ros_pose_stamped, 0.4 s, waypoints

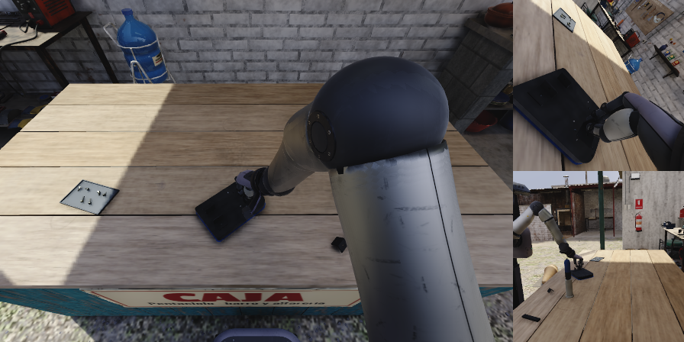R 480 31 75, 3 4 -100, 76 64 5, 0, tips 13 33 104, 20 43 106, 5 44 105, -9 36 47. Base. Head 0 50. Camera 128 0 604, 64 0 -77, 0 -100 0
pose: {position: {x: 0.4798, y: 0.0312, z: 0.0749}, orientation: {x: 0.422, y: 0.906, z: 0.027, w: 0.006}}
gripper: {position: 0.0000}
thumb: {thumb_x: 0.0126, thumb_y: 0.0329, thumb_z: 0.1041}
index: {index_x: 0.0200, index_y: 0.0428, index_z: 0.1057}
middle: {middle_x: 0.0051, middle_y: 0.0437, middle_z: 0.1052}
ring: {ring_x: -0.0086, ring_y: 0.0357, ring_z: 0.0471}
base: {forward: 0.0000, left: 0.0000, turn_left: 0.000}
head: {pan: -0.001, tilt: 0.871}

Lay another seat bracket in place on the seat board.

pose: {position: {x: 0.4836, y: 0.0434, z: 0.0552}, orientation: {x: 0.441, y: 0.897, z: 0.029, w: 0.010}}
thumb: {thumb_x: 0.0146, thumb_y: 0.0437, thumb_z: 0.1001}
index: {index_x: 0.0187, index_y: 0.0376, index_z: 0.1033}
middle: {middle_x: 0.0046, middle_y: 0.0389, middle_z: 0.1026}
ring: {ring_x: -0.0086, ring_y: 0.0350, ring_z: 0.0473}
